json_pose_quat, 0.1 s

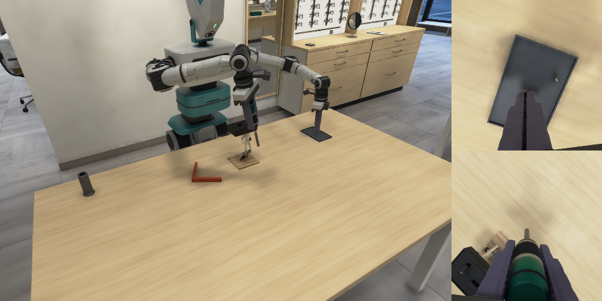R 556 -71 281, 2 23 -97, 49 -85 -19, 34. L 443 471 36, 5 -1 -100, -40 91 -3, 2. Base. Camera 1342 -708 784, -71 46 -53, 56 83 -3
{"right": {"position": [0.556, -0.071, 0.281], "rotation": [0.110, -0.961, -0.250, -0.038], "gripper": 0.034}, "left": {"position": [0.443, 0.471, 0.036], "rotation": [0.022, -0.207, 0.978, -0.010], "gripper": 0.002}, "base": [0.000, 0.000, 0.000]}

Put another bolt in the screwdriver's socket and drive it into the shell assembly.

{"right": {"position": [0.556, -0.071, 0.282], "gripper": 0.024}, "left": {"position": [0.452, 0.429, 0.047], "rotation": [0.000, -0.249, 0.967, -0.060], "gripper": 0.000}}
